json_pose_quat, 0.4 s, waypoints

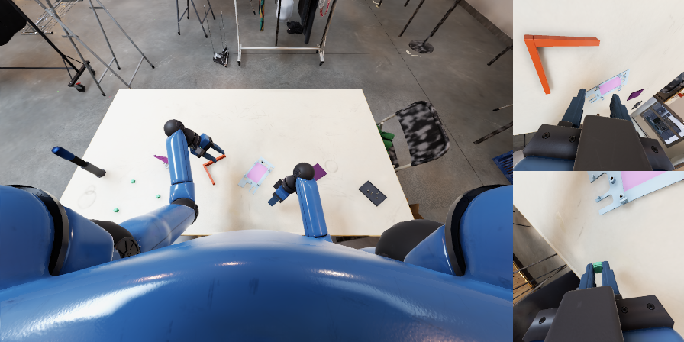R 319 -74 73, -21 43 -88, 69 -57 -44, 16. L 526 185 125, -3 -58 -81, 44 -74 51, 47. Base. Head 0 63. Camera 94 0 821, 45 0 -89, 0 -100 0
{"right": {"position": [0.319, -0.074, 0.073], "rotation": [0.245, -0.886, -0.393, 0.007], "gripper": 0.016}, "left": {"position": [0.526, 0.185, 0.125], "rotation": [0.296, 0.928, 0.211, -0.081], "gripper": 0.047}, "base": [0.000, 0.000, 0.000], "head": [0.000, 1.104]}

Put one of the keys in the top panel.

{"right": {"position": [0.350, -0.054, 0.096], "rotation": [0.434, -0.865, -0.249, -0.004], "gripper": 0.000}, "left": {"position": [0.476, 0.125, 0.125], "rotation": [0.488, 0.864, 0.064, -0.106], "gripper": 0.028}, "head": [0.002, 1.104]}
